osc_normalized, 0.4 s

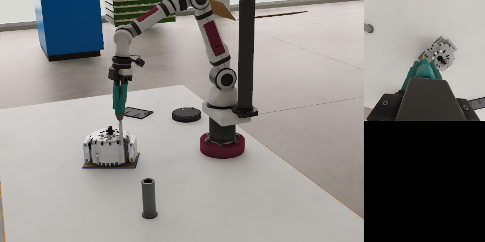R 388 -7 989, 15 6 -99, 32 -95 -1, 31. Camera 748 1583 1561, -32 -87 -36, -93 36 -2

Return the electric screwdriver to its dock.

[0.011, 0.033, 0.251, -0.005, -0.002, 0.030, 0.99]
